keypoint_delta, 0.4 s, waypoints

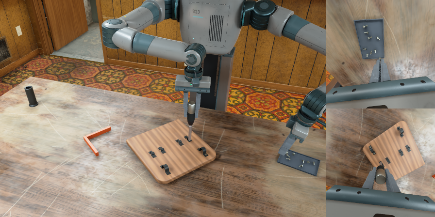R 104 691 958, 0 100 1, -99 -1 15, 32. L 465 804 855, -21 97 11, -45 0 -89, 3. Base. Camera 857, -1 57 82, 100 1 0

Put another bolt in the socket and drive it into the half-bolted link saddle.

R499506501491500501511500498 L441477515554506478530506473 B500500500
